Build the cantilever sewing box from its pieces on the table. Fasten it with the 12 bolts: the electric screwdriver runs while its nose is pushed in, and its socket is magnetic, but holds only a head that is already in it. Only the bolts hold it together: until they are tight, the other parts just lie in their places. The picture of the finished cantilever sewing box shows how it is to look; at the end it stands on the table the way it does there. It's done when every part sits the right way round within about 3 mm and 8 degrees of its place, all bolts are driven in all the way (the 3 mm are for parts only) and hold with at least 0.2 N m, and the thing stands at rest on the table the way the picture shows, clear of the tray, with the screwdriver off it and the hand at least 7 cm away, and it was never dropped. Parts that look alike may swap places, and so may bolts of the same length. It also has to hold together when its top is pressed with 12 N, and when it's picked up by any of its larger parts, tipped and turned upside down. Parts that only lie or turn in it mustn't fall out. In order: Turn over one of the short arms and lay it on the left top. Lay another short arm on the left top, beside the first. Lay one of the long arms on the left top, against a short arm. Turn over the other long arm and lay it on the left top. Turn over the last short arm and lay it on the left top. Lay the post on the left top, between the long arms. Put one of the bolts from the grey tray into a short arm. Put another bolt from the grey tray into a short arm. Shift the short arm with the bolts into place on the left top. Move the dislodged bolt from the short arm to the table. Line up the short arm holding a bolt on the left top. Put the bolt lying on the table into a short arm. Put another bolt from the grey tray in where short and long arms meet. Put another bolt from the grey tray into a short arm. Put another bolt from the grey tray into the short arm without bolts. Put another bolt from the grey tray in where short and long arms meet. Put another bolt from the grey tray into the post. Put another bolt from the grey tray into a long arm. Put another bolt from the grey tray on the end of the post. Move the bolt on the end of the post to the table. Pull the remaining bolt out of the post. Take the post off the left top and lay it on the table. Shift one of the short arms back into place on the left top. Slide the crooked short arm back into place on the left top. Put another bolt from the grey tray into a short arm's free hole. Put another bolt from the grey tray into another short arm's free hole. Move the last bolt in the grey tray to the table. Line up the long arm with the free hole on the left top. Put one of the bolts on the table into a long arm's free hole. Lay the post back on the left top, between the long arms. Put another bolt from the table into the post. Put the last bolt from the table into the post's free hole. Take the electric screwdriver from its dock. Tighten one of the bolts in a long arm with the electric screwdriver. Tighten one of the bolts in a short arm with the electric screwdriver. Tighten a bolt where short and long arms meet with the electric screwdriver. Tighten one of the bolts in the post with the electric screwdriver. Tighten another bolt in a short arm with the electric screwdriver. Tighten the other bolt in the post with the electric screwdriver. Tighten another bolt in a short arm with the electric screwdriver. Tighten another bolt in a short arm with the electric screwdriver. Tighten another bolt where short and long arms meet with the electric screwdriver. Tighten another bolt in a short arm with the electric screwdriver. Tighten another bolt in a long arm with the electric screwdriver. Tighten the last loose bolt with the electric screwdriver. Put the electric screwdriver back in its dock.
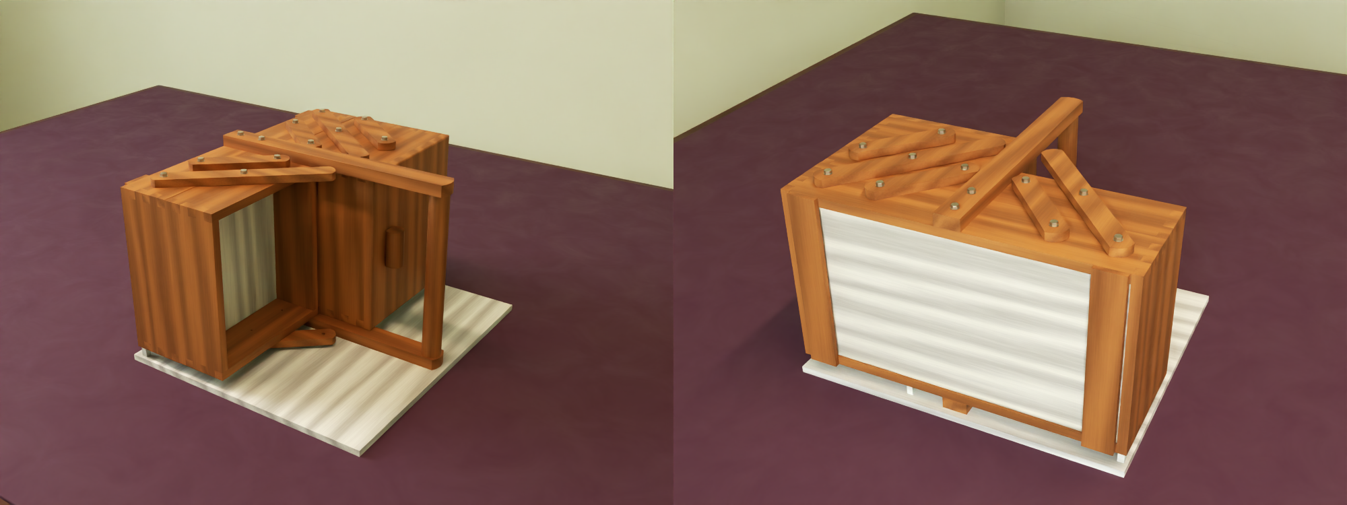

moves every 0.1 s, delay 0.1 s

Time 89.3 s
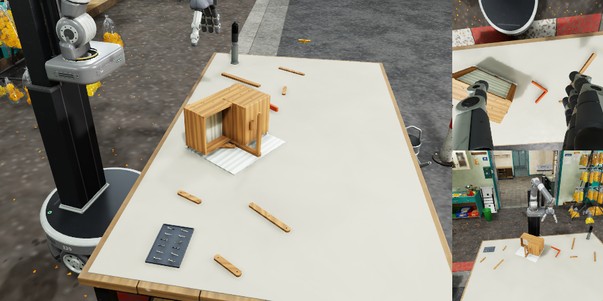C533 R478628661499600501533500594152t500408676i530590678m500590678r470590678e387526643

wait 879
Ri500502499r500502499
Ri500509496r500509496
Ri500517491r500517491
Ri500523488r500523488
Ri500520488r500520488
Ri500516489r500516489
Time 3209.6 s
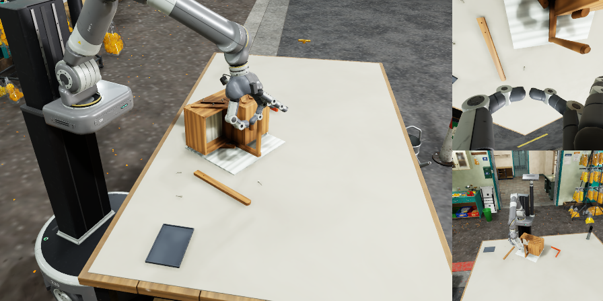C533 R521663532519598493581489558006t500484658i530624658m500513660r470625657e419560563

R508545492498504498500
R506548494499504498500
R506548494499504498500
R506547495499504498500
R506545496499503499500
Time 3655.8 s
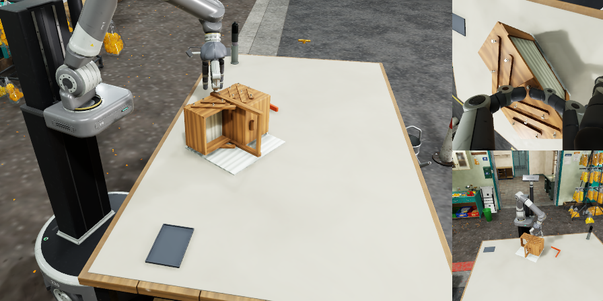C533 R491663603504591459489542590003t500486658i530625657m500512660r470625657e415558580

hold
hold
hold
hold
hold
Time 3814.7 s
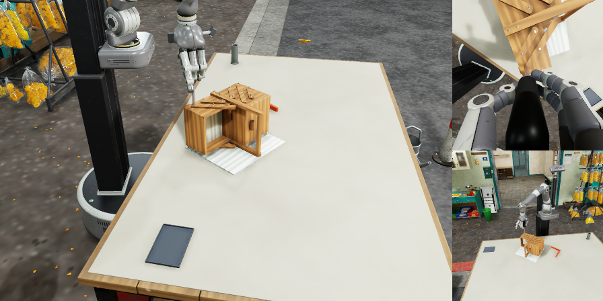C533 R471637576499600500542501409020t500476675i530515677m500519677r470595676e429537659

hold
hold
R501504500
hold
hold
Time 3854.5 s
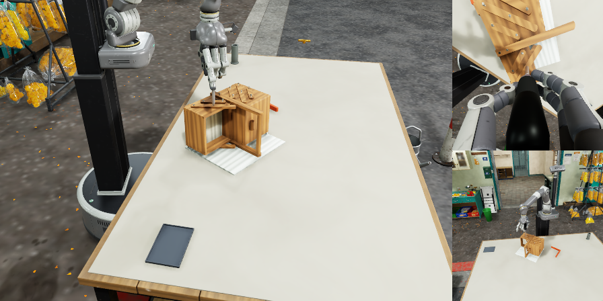C533 R488634575499600500542500409020t500476675i530515677m500519677r470595676e437542656

R500504500
R500504500
hold
R500504501
hold
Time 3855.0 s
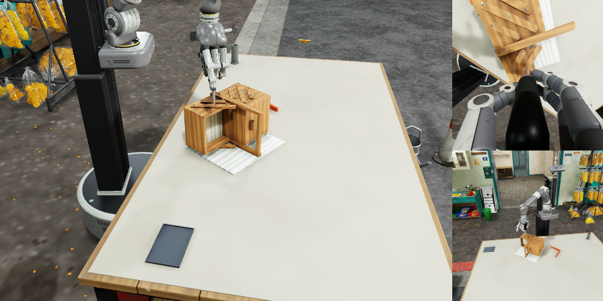C533 R489635575500600500542500409019t500477675i530515677m500519677r470595676e437542656

R499504501
R500504501
hold
R500504500
hold
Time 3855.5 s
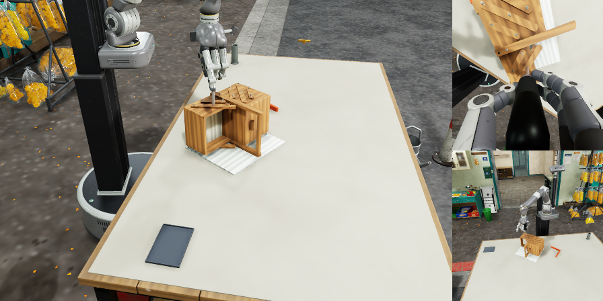C533 R488636575499600500542500409019t500476675i530515677m500519677r470595676e437542656

hold
R500504501
hold
R501504501
hold
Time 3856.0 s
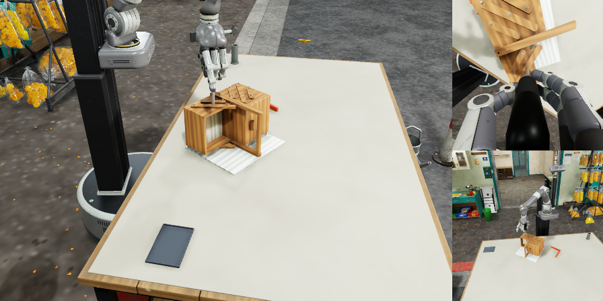C533 R488636575499600500542500409019t500476675i530515677m500519677r470595676e437542656

R500505500
hold
hold
hold
R501505501
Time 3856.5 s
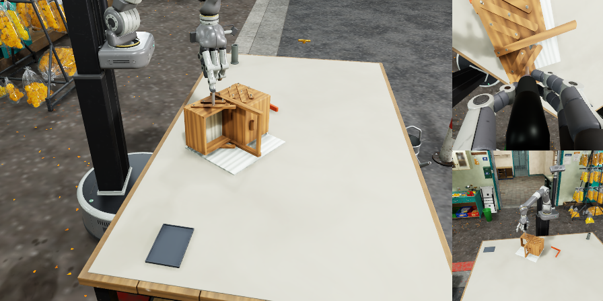C533 R488636575499600500542500409019t500476675i530515677m500519677r470595676e437542656

hold
R500505501
hold
hold
hold
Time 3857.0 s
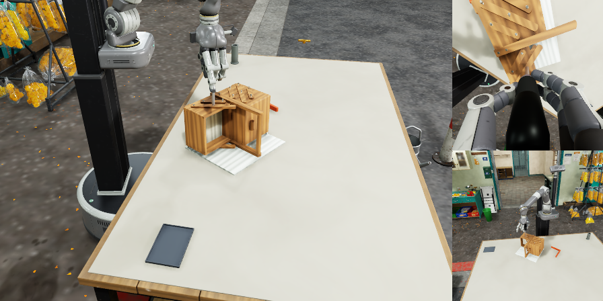C533 R488637575499600500542500409019t500477675i530515677m500519677r470595676e437542656

R501506501
hold
hold
hold
hold
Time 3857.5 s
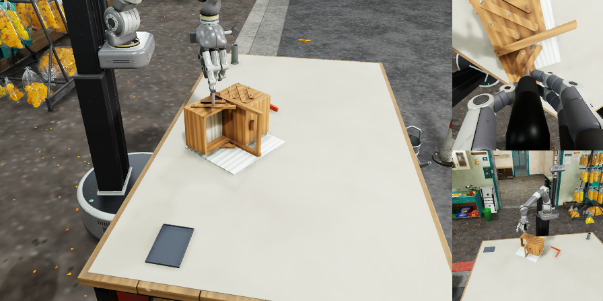C533 R488637575499600500542500409019t500477675i530515677m500519677r470595676e437542656

hold
hold
hold
hold
R500506501
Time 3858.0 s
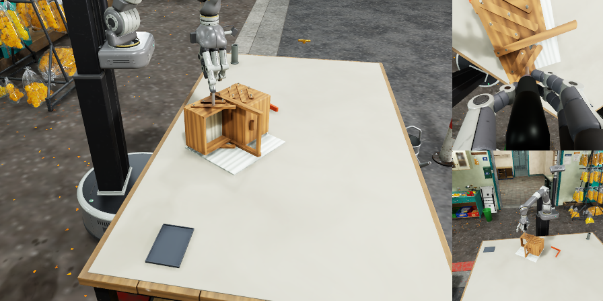C533 R488637575499600500542500409019t500477675i530515677m500519677r470595676e437543656

hold
hold
hold
hold
hold
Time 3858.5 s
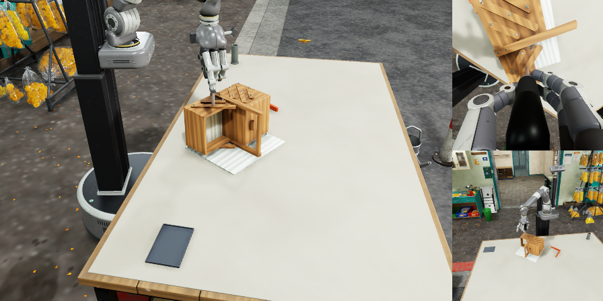C533 R488637575499600500542500409019t500477675i530515677m500519677r470595676e437542656

hold
hold
hold
hold
R501506500
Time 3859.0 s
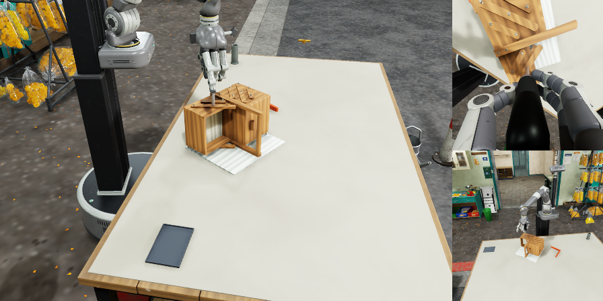C533 R488637575499600500542500409019t500477675i530515677m500519677r470595676e437542656

hold
R500505501
hold
hold
hold
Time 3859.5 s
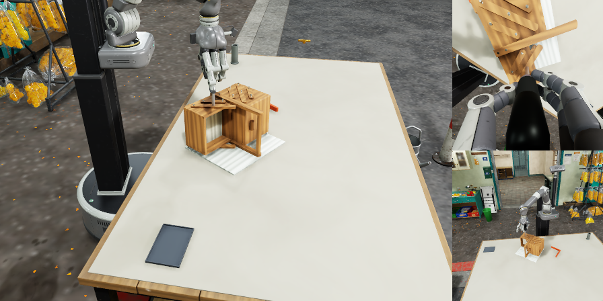C533 R488637575499600500542500409019t500477675i530515677m500519677r470595676e437543656

R501505501
hold
hold
R500506501
hold
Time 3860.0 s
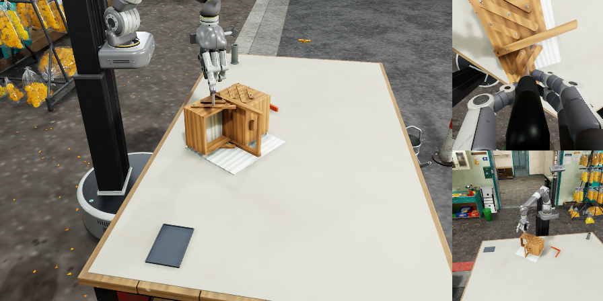C533 R488638575499600500542500409019t500477675i530515677m500519677r470595676e437543656

hold
R501505500
hold
hold
R501506501
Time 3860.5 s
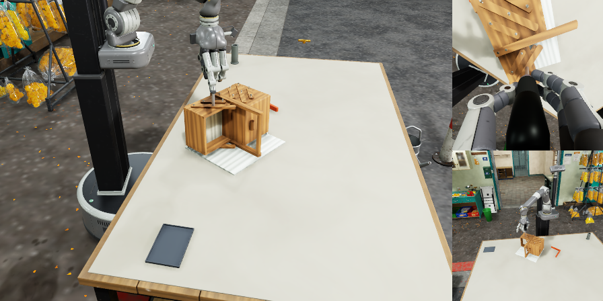C533 R488638575499600500543500410019t500476675i530515677m500519677r470595676e437543655

hold
hold
hold
R500505501
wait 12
R501504501
R501500501
